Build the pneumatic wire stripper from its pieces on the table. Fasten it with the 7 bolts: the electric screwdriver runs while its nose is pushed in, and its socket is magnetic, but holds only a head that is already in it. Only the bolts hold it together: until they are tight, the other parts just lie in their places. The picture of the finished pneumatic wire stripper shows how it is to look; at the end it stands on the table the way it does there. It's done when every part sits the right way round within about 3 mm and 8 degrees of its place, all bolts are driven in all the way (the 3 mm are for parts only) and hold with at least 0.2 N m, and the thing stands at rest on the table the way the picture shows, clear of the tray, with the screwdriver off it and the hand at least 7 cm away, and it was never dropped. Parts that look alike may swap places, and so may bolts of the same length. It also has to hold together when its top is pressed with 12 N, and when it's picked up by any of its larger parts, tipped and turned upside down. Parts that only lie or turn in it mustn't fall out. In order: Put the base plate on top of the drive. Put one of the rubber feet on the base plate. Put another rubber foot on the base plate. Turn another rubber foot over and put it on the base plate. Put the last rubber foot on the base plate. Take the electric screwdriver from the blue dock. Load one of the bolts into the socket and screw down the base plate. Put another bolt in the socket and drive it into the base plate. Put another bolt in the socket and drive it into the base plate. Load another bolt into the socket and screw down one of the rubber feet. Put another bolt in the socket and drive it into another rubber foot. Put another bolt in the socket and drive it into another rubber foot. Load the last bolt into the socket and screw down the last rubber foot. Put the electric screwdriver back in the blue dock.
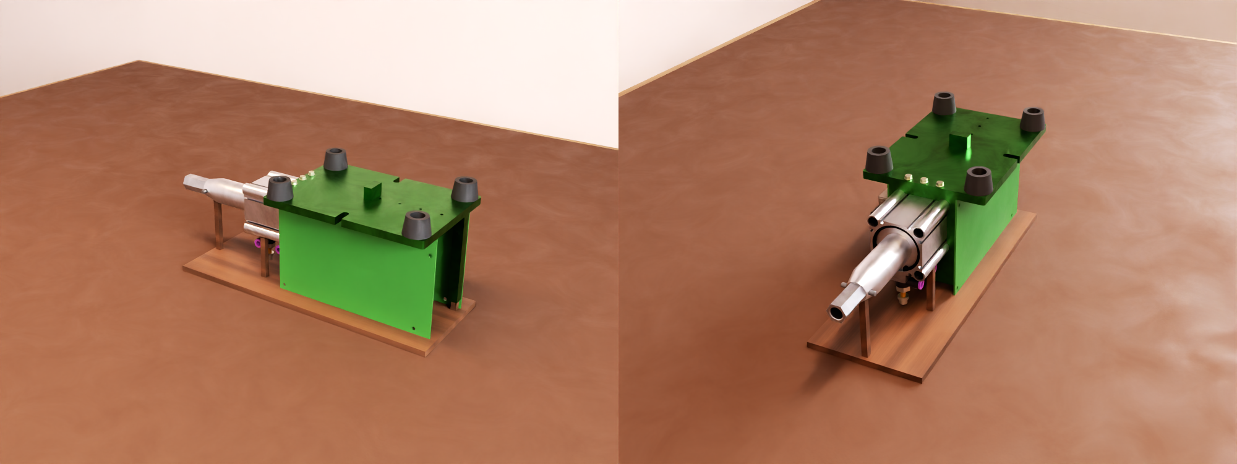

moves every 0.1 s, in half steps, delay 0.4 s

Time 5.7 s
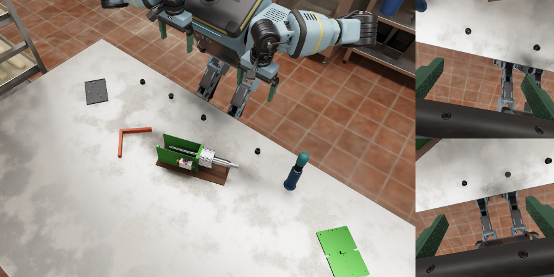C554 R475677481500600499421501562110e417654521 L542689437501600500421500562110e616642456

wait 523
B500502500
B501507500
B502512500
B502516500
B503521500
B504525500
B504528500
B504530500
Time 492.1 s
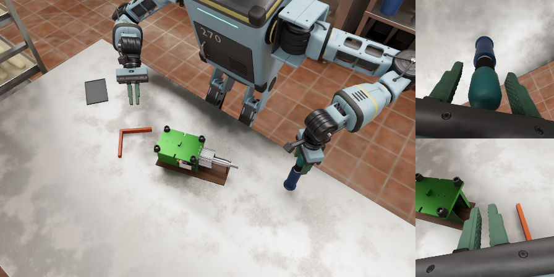C554 R436718447509554416401500489012e413706565 L583726391499600500487500599060e649656429

L499442502
L501468498
L500488500
L500496500
hold
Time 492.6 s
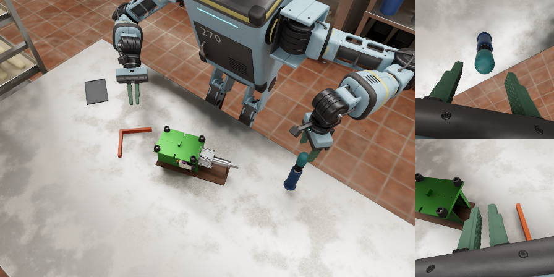C554 R436718447509554416401500489012e413706565 L582705391499600500487500599060e649656430

hold
hold
hold
hold
hold
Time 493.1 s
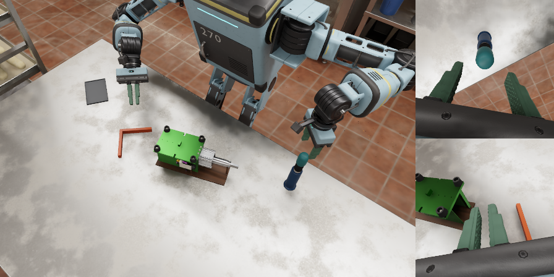C554 R436718447509554416401500489012e413706565 L582704391499600500487500599060e649656429

hold
hold
hold
hold
hold
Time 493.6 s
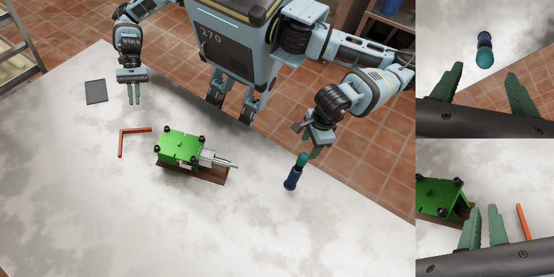C554 R436718447509554416401500489012e413706565 L582704391499600500487500599060e649656429

done
